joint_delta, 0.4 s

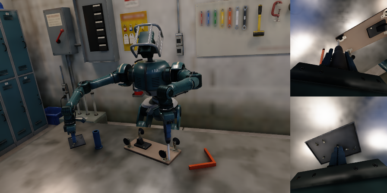R joints 81 47 -93 65 -91 79 -109, 561 -369 16, 0 0 -100, 79 61 0, 2. L joints 97 29 -92 49 -86 94 -39, 618 273 170, 1 -1 -100, -86 -51 -1, 36. Torso joints 304. Base. Camera 1493 541 677, -87 -36 -32, -35 93 -10

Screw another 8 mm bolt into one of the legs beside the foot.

R511520513552510507567498 L493497499495498494498464
